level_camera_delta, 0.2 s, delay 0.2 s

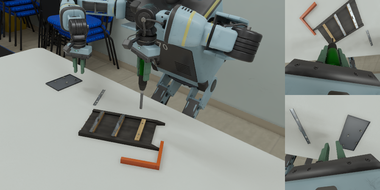R -247 613 1251, 0 100 0, -98 0 19, 22. L 39 462 942, 1 100 0, -53 0 85, 31. Base. Camera 1461, 4 50 87, 100 -8 0

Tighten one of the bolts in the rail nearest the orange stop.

L495544439500500500469
